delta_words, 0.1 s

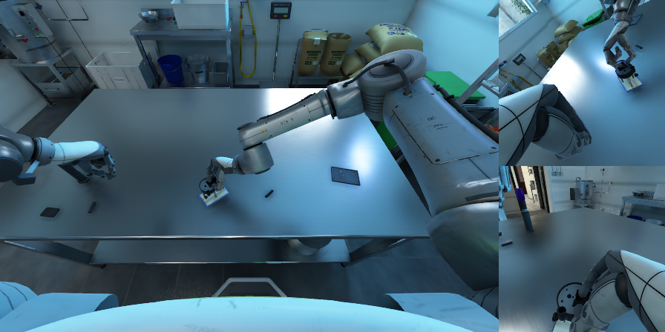R -136 575 362, -45 84 -31, -55 1 83, 6, tips 17 35 122, 20 64 123, 7 49 68, -11 46 60. L -422 460 322, 0 100 0, -64 0 -77, 0, tips 18 -47 132, 18 -54 135, 7 -49 67, -11 -47 60. Base. Head 0 52. Camera 663, 0 79 61, 100 0 0

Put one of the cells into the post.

R left 1 up 6 near 2 tipaway 1 tipright 2 open 1t500499500i500500500m500498507r500498507 L right 0t505466480i508535477m500500500r500500500 B500500500
